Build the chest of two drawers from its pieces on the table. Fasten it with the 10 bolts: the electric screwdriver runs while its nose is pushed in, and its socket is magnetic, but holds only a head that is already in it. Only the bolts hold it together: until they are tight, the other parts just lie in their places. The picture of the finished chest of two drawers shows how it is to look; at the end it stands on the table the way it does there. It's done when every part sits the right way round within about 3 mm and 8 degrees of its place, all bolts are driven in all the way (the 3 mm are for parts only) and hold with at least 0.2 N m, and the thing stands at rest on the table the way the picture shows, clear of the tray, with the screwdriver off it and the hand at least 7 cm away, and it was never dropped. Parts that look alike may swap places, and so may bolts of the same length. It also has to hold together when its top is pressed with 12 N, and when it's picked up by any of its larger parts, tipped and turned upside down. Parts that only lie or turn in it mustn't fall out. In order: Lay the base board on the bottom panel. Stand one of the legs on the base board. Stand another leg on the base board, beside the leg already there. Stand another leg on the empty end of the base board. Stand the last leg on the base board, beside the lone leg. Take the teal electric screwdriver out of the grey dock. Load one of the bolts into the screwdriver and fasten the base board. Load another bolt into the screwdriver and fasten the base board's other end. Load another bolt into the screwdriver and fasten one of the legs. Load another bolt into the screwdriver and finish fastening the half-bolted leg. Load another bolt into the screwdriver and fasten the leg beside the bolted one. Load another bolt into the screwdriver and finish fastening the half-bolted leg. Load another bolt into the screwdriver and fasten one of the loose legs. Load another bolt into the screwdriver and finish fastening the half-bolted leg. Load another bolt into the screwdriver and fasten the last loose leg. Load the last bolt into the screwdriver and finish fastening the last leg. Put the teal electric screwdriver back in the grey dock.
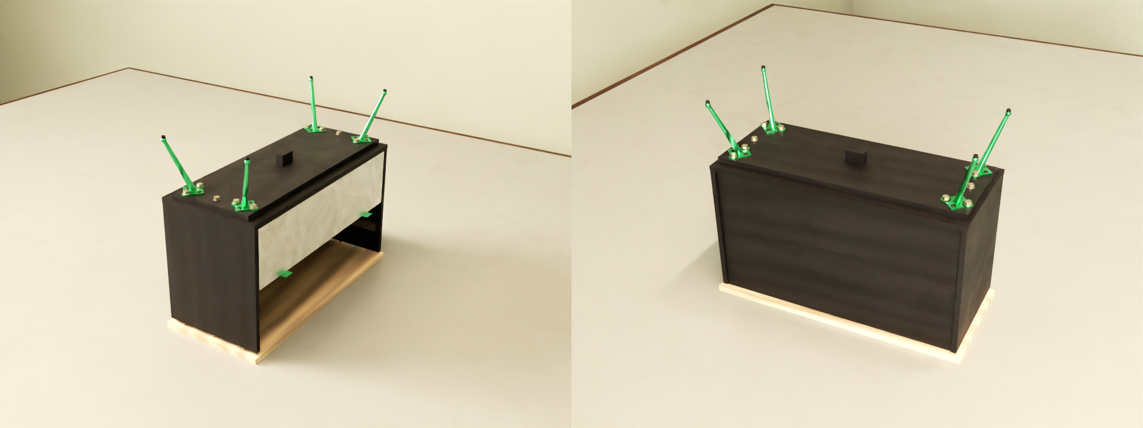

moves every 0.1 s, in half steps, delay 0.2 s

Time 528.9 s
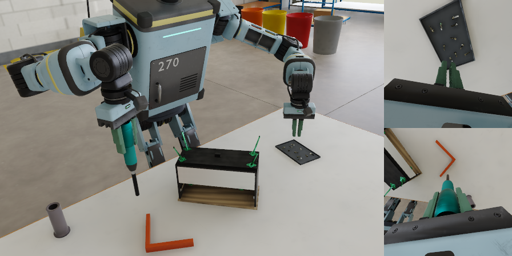C529 R453609419500600500451500413037e387570456 L591671525500600500400500504008e598607601

L486518516500434500500
L489514514500446500500
L492510510500462500500
L495504505500478500500
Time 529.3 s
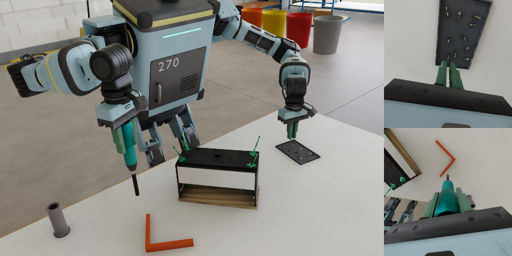C529 R453609419500600500451500413037e387570456 L587675528500600500411500455008e596610604

hold
hold
hold
hold
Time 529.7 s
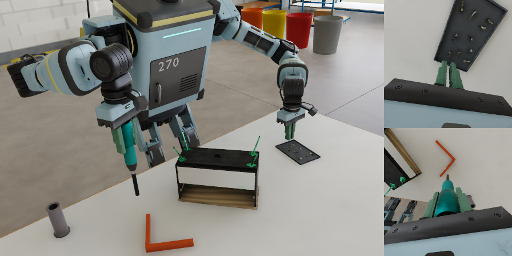C529 R453609419500600500451500413037e387570456 L586676529500600500418500443008e596611605

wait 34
L500502500500500500504
L502504498500502500500
L505506495500504500500
L509508494500506500500
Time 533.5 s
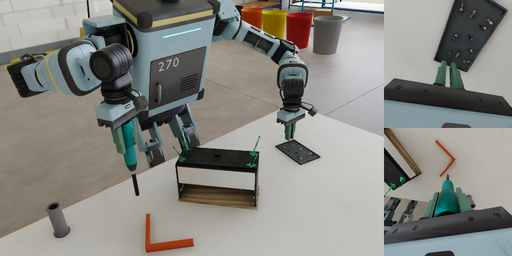C529 R453609419500600500451500413037e387570456 L586677529500600500417500444012e596611605

L509512494500508500500
L507514495500508500500
L505516497
L502514498500502500500
